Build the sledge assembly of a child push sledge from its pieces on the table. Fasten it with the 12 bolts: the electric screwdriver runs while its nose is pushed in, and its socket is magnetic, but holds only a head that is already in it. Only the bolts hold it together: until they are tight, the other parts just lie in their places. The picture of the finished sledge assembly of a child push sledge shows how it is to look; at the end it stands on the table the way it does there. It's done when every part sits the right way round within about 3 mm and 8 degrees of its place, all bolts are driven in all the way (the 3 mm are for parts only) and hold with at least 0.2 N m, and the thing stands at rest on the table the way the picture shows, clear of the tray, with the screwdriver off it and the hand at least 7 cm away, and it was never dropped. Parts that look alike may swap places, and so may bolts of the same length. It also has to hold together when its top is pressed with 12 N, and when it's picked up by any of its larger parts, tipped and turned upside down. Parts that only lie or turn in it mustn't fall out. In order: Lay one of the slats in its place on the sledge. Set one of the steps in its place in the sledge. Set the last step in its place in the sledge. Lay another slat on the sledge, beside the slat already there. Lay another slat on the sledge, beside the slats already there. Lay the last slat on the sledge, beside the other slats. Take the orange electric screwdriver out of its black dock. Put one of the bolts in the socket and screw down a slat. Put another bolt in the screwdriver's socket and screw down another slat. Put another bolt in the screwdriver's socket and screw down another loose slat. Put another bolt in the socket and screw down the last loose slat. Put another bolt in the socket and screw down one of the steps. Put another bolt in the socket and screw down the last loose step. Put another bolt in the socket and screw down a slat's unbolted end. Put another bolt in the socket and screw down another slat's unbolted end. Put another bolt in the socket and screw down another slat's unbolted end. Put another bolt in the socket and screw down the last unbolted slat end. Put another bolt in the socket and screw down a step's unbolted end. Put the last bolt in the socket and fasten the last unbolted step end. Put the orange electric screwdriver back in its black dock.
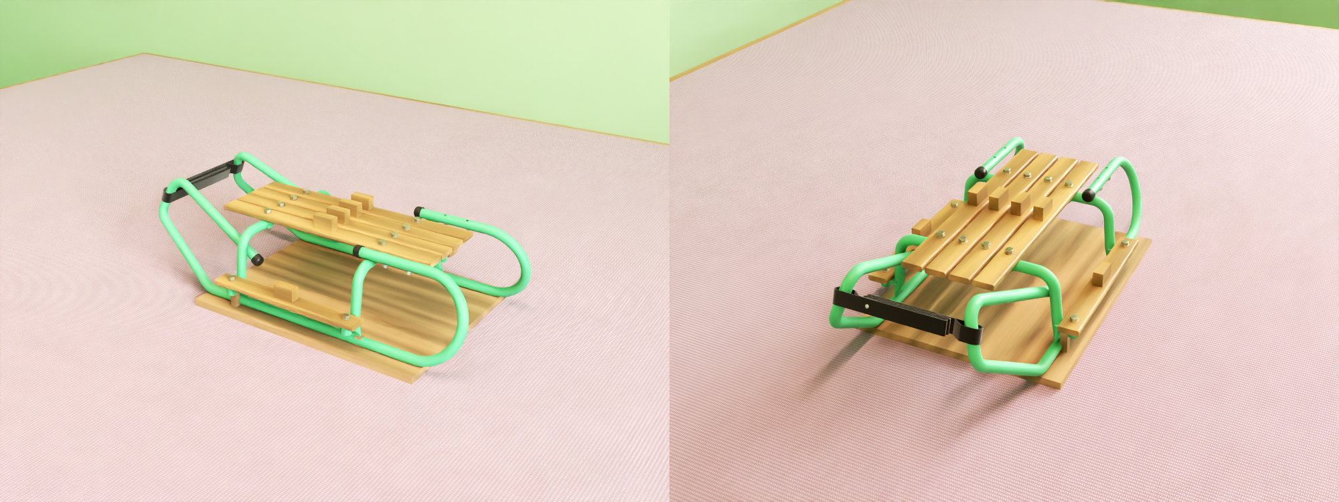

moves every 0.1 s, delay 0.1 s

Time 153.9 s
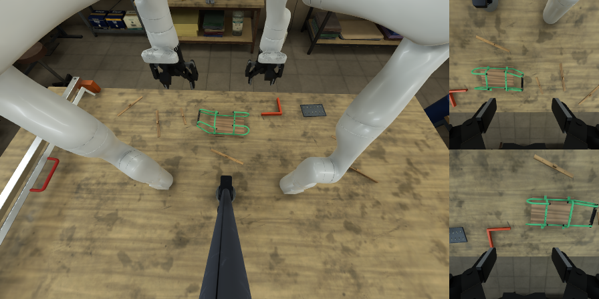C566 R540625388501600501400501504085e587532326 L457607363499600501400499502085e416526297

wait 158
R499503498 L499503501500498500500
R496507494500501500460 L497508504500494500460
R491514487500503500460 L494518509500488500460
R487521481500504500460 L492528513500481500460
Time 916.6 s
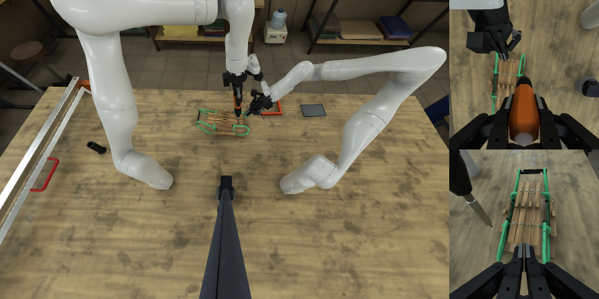C566 R528674383432572486492512599002e647586361 L514632366502600495504495400033e438538344

R483512495499499503500 L498514490504507506500
R491513498 L499518495502504503500
R498512500 L499520498
R500509501 L500518498
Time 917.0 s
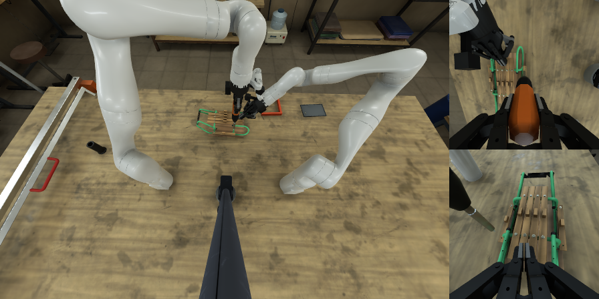C566 R523680382431570485491513599002e645590366 L513641363496600500497500400033e442539343

R501507501500500500500 L500514499
R500505501 L500508499
R500506501
R501507501
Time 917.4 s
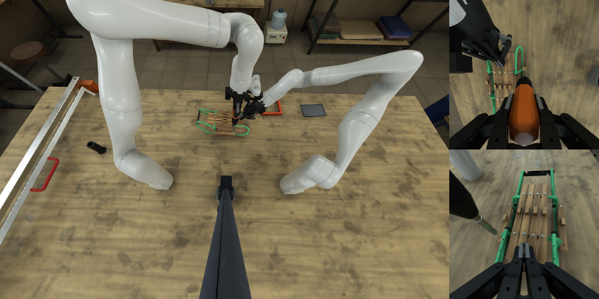C566 R523680382430570485491512599001e645591366 L513644363496600500497500400033e442540345

L500499500
hold
hold
hold
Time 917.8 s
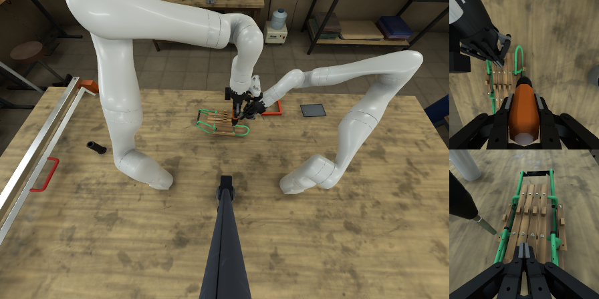C566 R523680382430570485491512599001e646592366 L513644363496600500497500400033e442540344

hold
hold
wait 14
L500500500
L501501500
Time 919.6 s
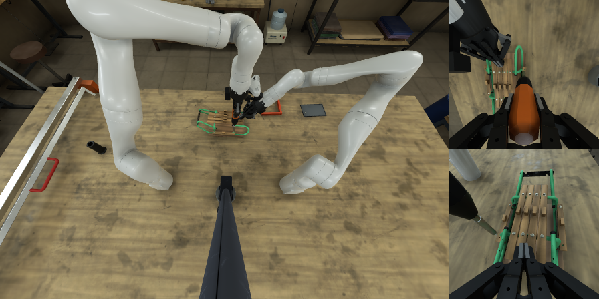C566 R523680382430570485491512599001e646592366 L513644363496600500497500400033e442540344

L501503500
L501505500
L501506500
L501506499
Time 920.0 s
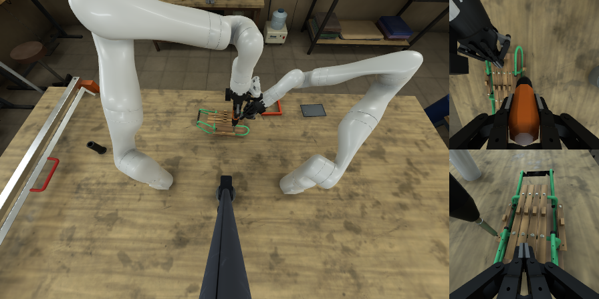C566 R523680382430570485491512599001e646592366 L513647363496600500497500400033e443540345

L500504499
L500503500
hold
L500500500
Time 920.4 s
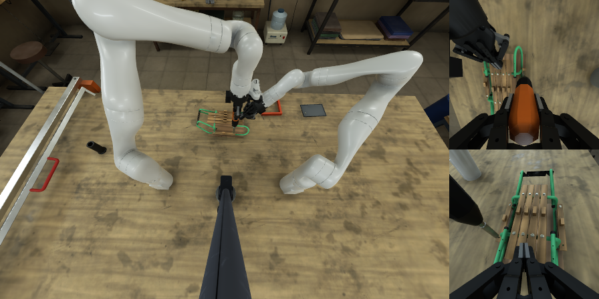C566 R523680382430570485491512599001e646592366 L513649363496600500497500400033e444541346

hold
L499499500
hold
L500500500
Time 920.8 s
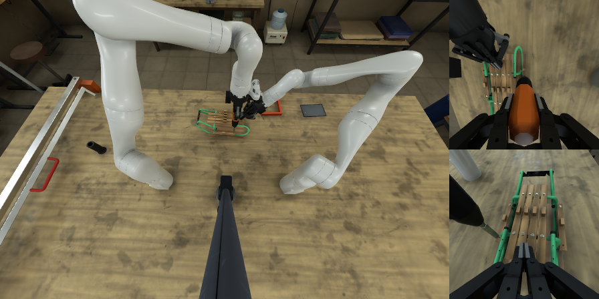C566 R523680382430570485491512599001e646592366 L513649363496600500497500400033e443541346

hold
hold
L499500500
hold
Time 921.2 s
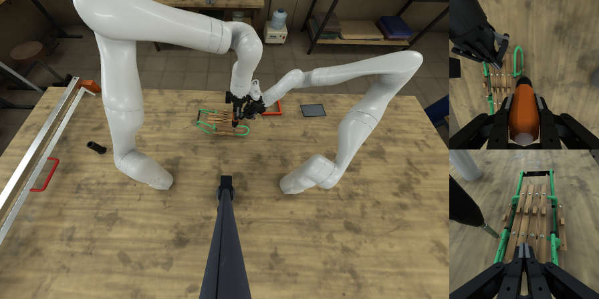C566 R523680382430570485491512599001e646592366 L513649363497600500497500400033e444541346

L500501500
L500502500
hold
L499502500
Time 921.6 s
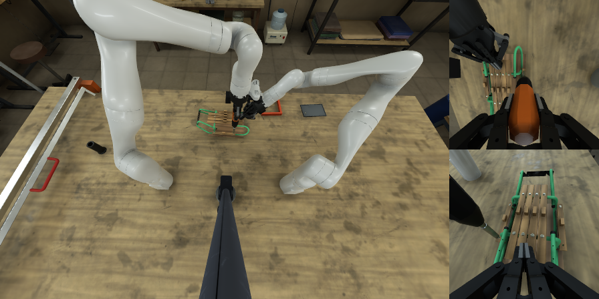C566 R523680382430570485491512599001e646592366 L513649363496600500497500400033e444541346

hold
hold
hold
hold
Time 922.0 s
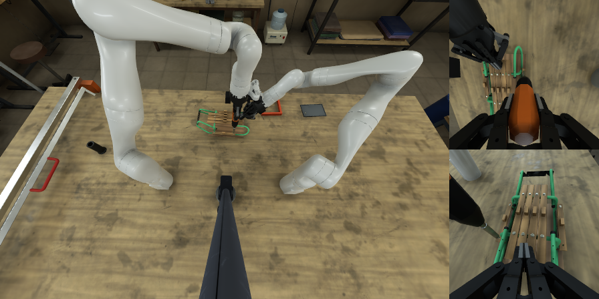C566 R523680382430570485491512599001e646592366 L513649363497600500497500400033e443541346

hold
hold
hold
hold
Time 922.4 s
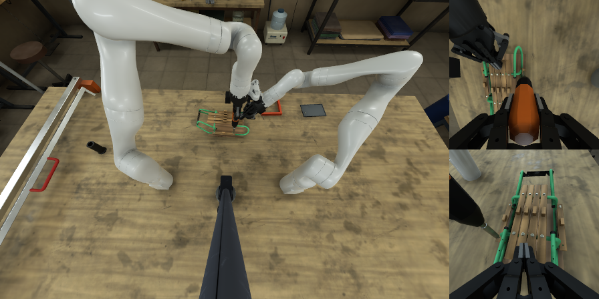C566 R523680382430570485491512599001e646592366 L513649363497600500497500400033e443541346

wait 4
L499500500
L499498500
L499497501
L501496501
hold
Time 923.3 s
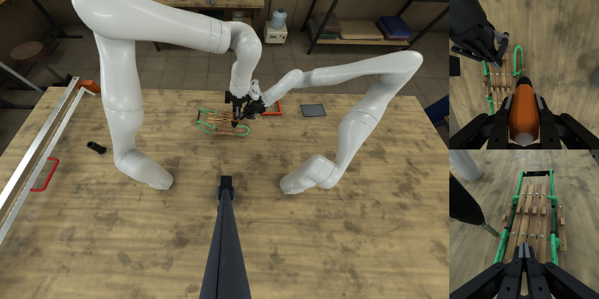C566 R523680382430570485491512599001e646592366 L513649363496600500497500400033e443541346

hold
L500499500
hold
hold
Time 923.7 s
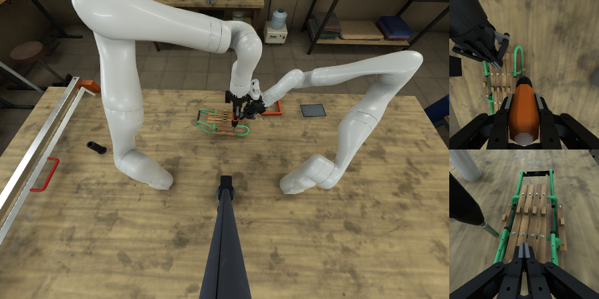C566 R523680382430570485491512599001e646592366 L513649363496600500497500400033e443541346

L500499501
L500500500
hold
hold
L500499500
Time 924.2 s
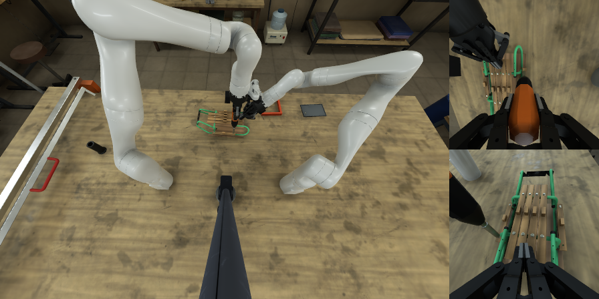C566 R523680382430570485491512599001e646592366 L513649363496600500497500400033e443541346

L500500500
L500501500
hold
hold
hold
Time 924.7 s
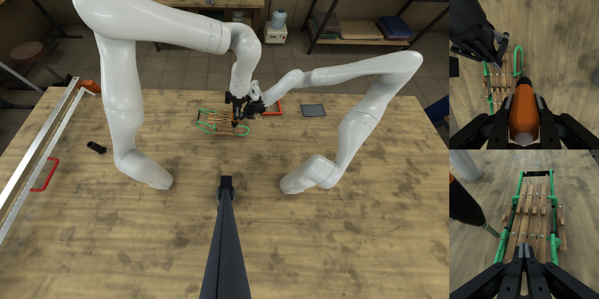C566 R523680382430570485491512599001e646592366 L513650363497600500497500400033e443541346

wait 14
L500500500
L500501500
L500502500
L500502500
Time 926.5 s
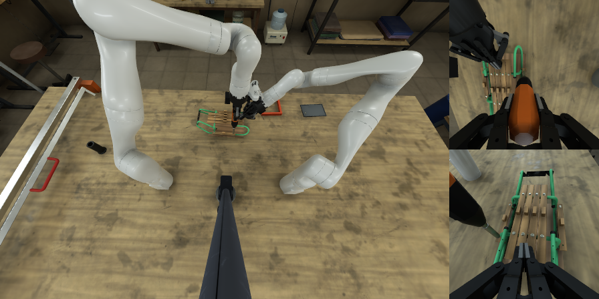C566 R523680382430570485491512599001e646592366 L513650363496600500497500400033e443541346

L500503500
L500503501
L500503501
L500504501
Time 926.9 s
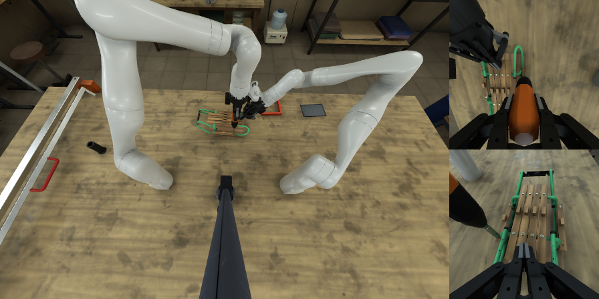C566 R523680382430570485491512599001e646592366 L513651363496600499497499400033e444541347

L500504500
hold
L499504499
hold
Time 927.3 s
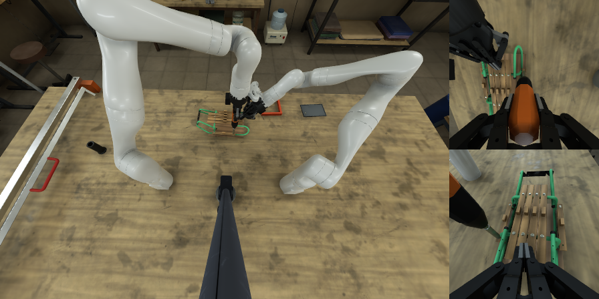C566 R523680382430570485491512599001e646592366 L513651363496600500497500400033e444541347

L500503500
hold
L500504500
L499504500
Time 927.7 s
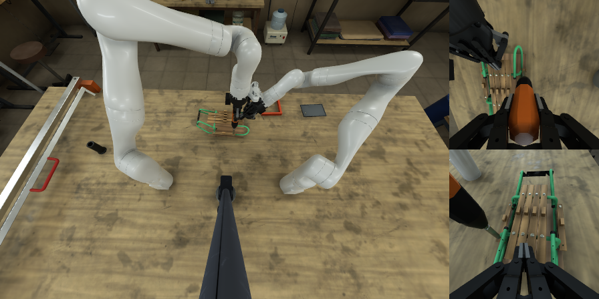C566 R523680382430570485491512599001e646592366 L513652363496600500497500400033e444541347

hold
L499504500
hold
hold
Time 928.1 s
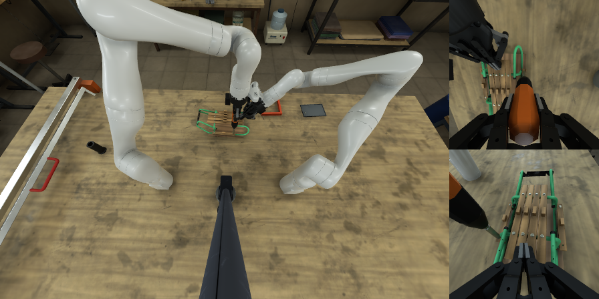C566 R523680382430570485491512599001e646592366 L513652363496600500497500400033e444541347

hold
L500504500
hold
hold
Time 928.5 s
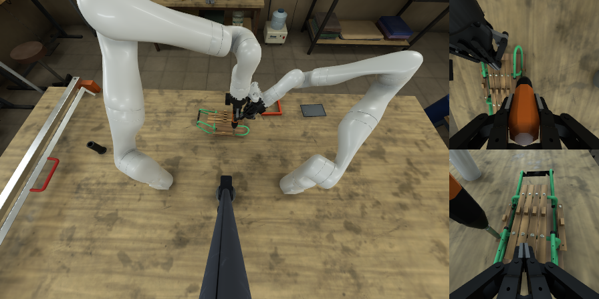C566 R523680382430570485491512599001e646592366 L513652363496600500497500400033e444542347

L500504500
hold
hold
hold
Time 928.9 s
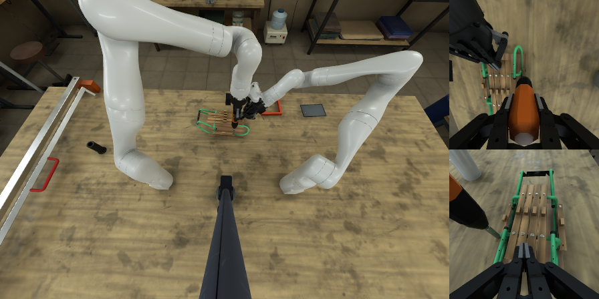C566 R523680382430570485491512599001e646592366 L513652363496600500497500400033e445542347

hold
hold
hold
L500504500
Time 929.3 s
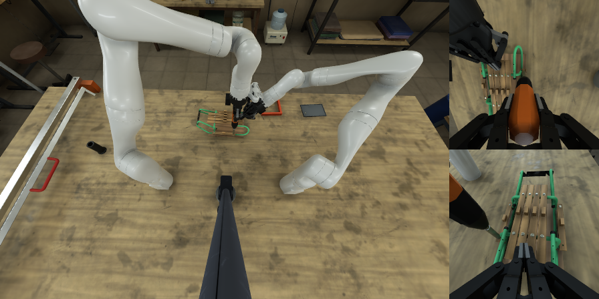C566 R523680382430570485491512599001e646592366 L513652363496600500497500400033e445542347

hold
hold
hold
L499504499
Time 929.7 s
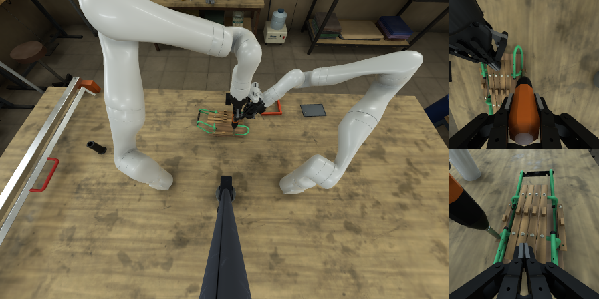C566 R523680382430570485491512599001e646592366 L513652363496600500497500400033e445542347

hold
hold
L500504500
hold
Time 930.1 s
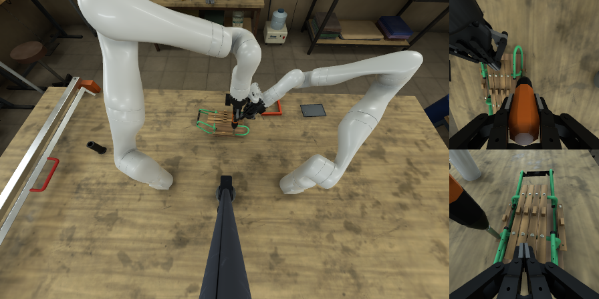C566 R523680382430570485491512599001e646592366 L513652363496600500497500400033e445542347

hold
L499504500
hold
hold
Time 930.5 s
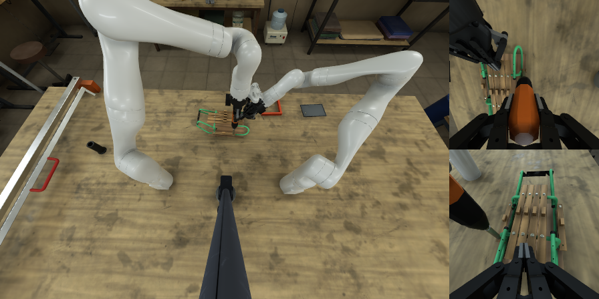C566 R523680382430570485491512599001e646592366 L513653363496600500497500400033e445542347

L500504500
hold
L499505500
L499504500
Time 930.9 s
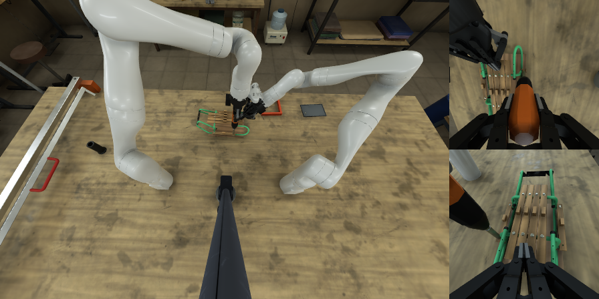C566 R523680382430570485491512599001e646592366 L513653363496600500498500400033e445542347

hold
hold
hold
hold
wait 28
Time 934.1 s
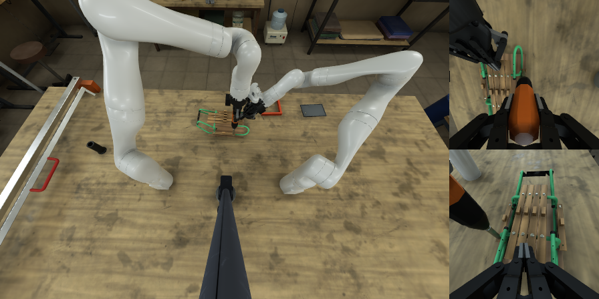C566 R523680382430570485491512599001e646592366 L513653363496600500497500400033e445542347

hold
hold
hold
hold
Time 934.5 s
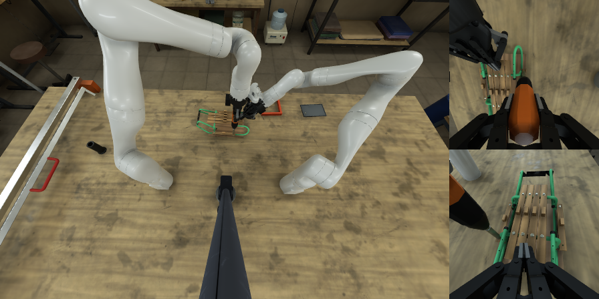C566 R523680382430570485491512599001e646592366 L513653363496600500497500400033e445542347

hold
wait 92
L499503500
L499501500
L499499500
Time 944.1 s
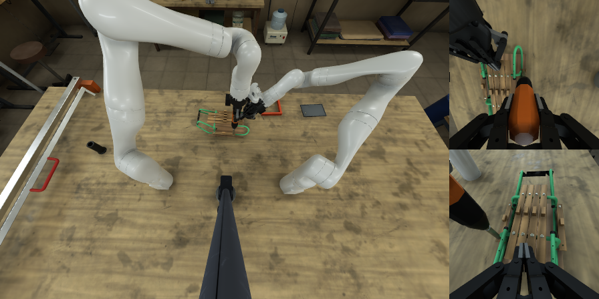C566 R523680382430570485491512599001e646592366 L513653363496600500497500400033e444542347

L499498500
L499497500
R501506499 L499494500
R501505498 L500490500
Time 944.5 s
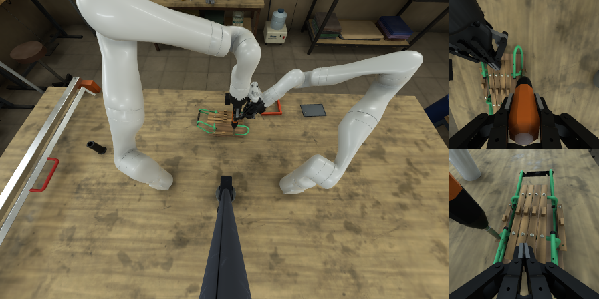C566 R523680382430570485491512599001e646592366 L513652363497600500497500400033e444541346

R502502498 L501484499
R502497498 L501482498
R506492500500498498507 L501476499
R512486504501496497500 L500469499
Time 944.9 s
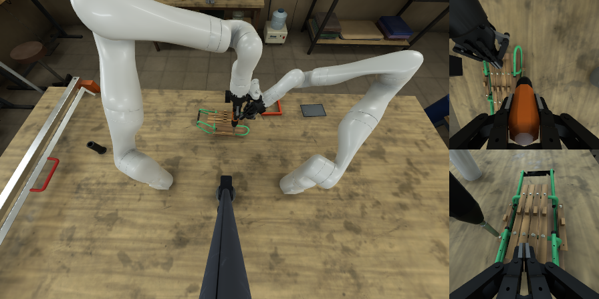C566 R524679382431571484490512599002e646590365 L513644362496600500497500400033e442540344

R523488507503493495500 L501464501501501499500
R534493508505489493500 L502462504502503497500
R544498510507485492500e509498491 L504462512504506494500
R551502512509482491500 L507466519506510491500
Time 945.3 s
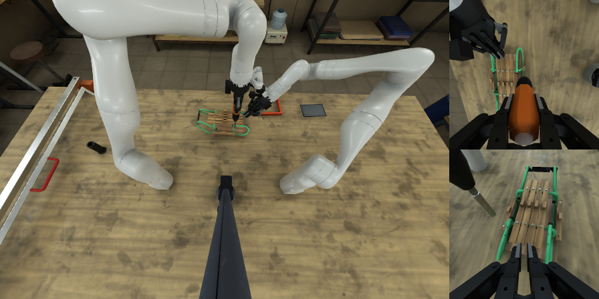C566 R535675384439577481479508597009e648587361 L513631364500600502494502400033e438536339

R553505512510481491500 L509473525507513487500
R549505512511482493500 L510483527507514484500e468494496
R545504511511483494500 L509490529507515482500e462499506
R542503511510484495500 L509495529506515482500e459505518
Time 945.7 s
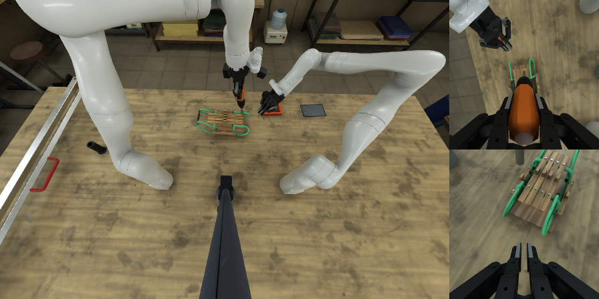C566 R559677390454586480453495588009e653587356 L518622375524597510475517405033e426534338

R539501510510485496500 L509497530505514481500e456513529
R540502510510485497500e514507489 L509501529503514481500e456521539
R542502510511483497500e518513487 L509507529501513481500
R545502512513482498500 L509514527500511482500
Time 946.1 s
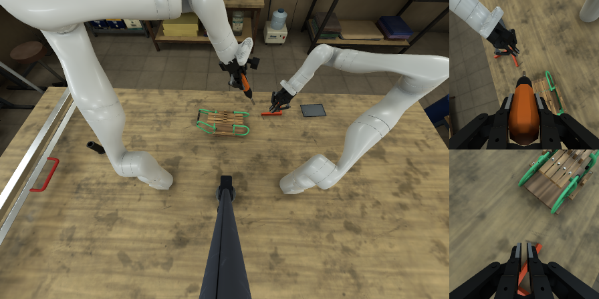C566 R576678395462591484433485573009e659590351 L522622388550586508462530412033e409542353

R544502512513482500500 L507522522499508485500
R542501511512482501500 L506528516499506489500e481531535
R540500510511482501500 L505530511499505492500
R539500510511483502500e520525483 L503526507499503494500
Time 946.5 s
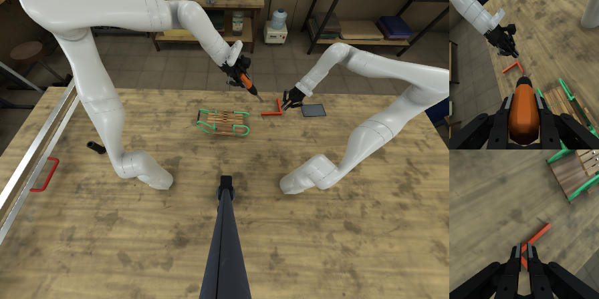C566 R592678399464593490419474553009e667596343 L524632395564577502459535416033e400555368

R538502508510484503500e523539485 L501522503499502496500
R539504507509484504500e521548487 L501518502
R537506508509484504500e517552490 L500513501500501499500
R537509508509484504500e513553493 L500507500
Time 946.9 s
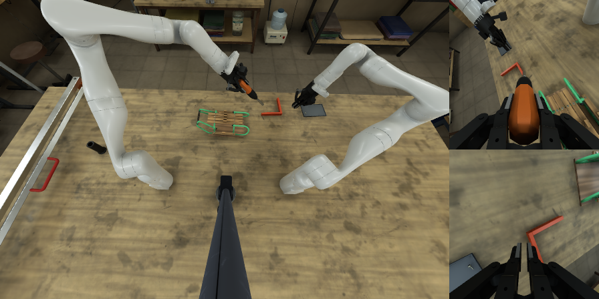C566 R610679403460592496410462524009e676614337 L525641397567574499458537417033e399561374

R533511507508485505500e508551496 L500503500500500499500
R530514507507487505500 L500501501
R525516507506487505500e501528499
R523517507505489504500
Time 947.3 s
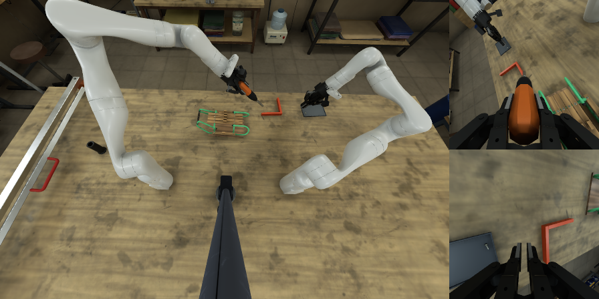C566 R622683406455589497411455503009e679631335 L525643397568574499459537417033e398562374

R519519506504490503500 L500499500500500499500
R512516504503493502500
R505511502
R501504501
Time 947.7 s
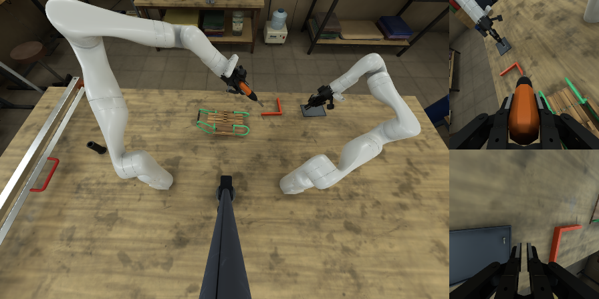C566 R629690408451587496414451489009e678637336 L525643397568573499459537417033e398562374

hold
hold
R500500500
hold
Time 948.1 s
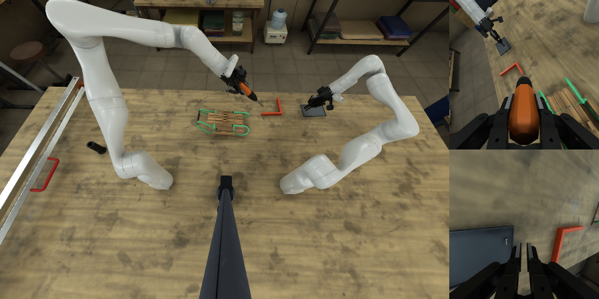C566 R629691408451587496413451490009e678637336 L525643397568573499459537417033e398562374

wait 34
R500503500500499500500
R500506500
R499509500500498500500
R500511500500498500500
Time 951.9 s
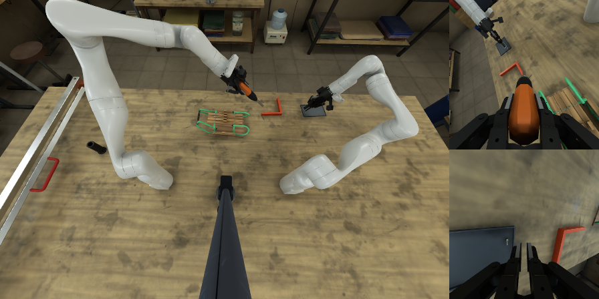C566 R628693408451587495414451488009e678638336 L525643397568573499459537417033e398562374

R500510499e499510501
R500508499
R500504500
R500503501500501500500
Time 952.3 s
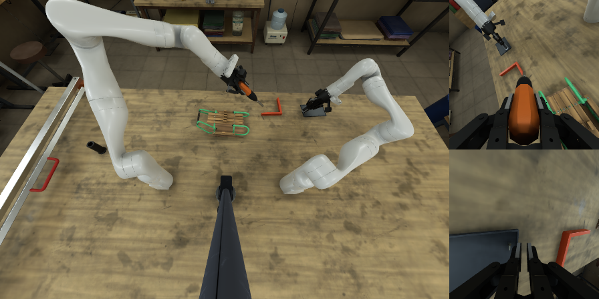C566 R628696408451587495414451487009e678641336 L525643397568573499459537417033e398562374

R501503500500503500500
R502503500500506500500
R503502500500510500500
R503501501500514500500
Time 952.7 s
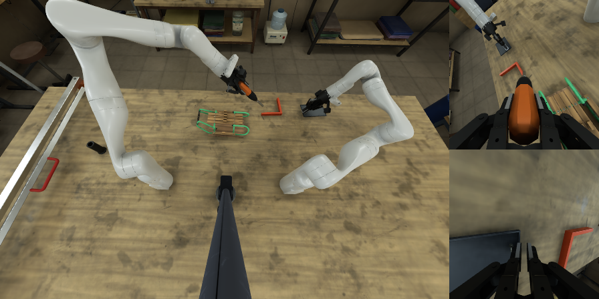C566 R629697408451587497413451493009e679642333 L525643397568573499459537417033e398562374

R504500501500517500500
R504500500500518500500e509506476
R504500500501518500500
R505499499501517501500
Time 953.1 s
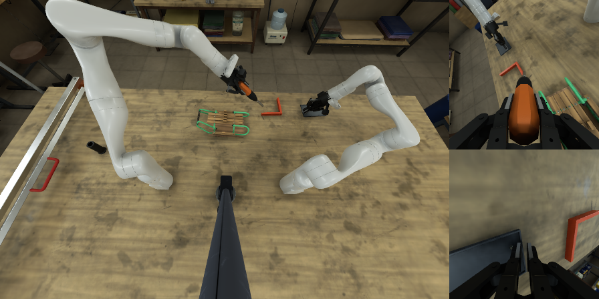C566 R631698408452587511414451517009e682643324 L525643397568573499459537417033e398562374

R505500498500515500500
R505500498500513500500
R502500499500508500500
R502499500500505500500
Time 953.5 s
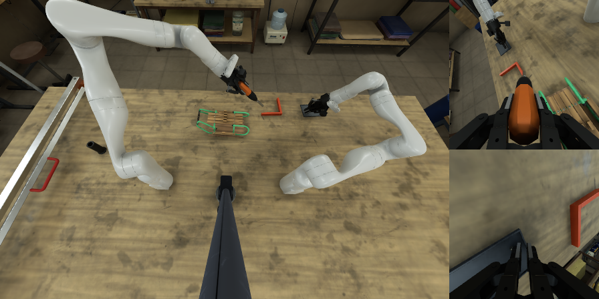C566 R633697408455587519419451532008e685643317 L525643397568573499459537417033e398562374

R499497501
R501494501500499498500
R501492501498493494500
R502493502496488489500e493476529
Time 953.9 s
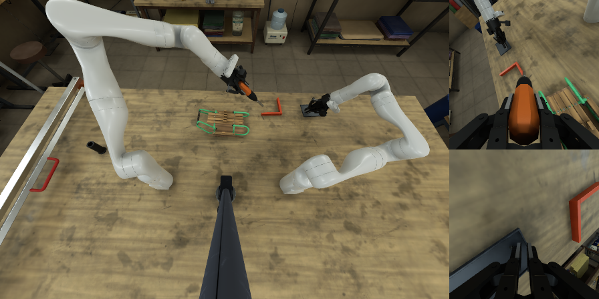C566 R633695408458589518417454531009e684640319 L525643397568573499459537417033e398562374

R502496503495483483500
R504497503495479479500
R504497503497477477500e482466541
R505498503498478477500
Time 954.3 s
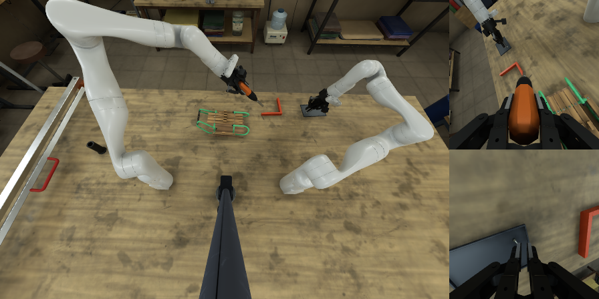C566 R635694409481598504402481507009e679626334 L525643397568573499459537417033e398562374

R503499503499482482500
R502498502500488487500
R502499500501494493500
hold
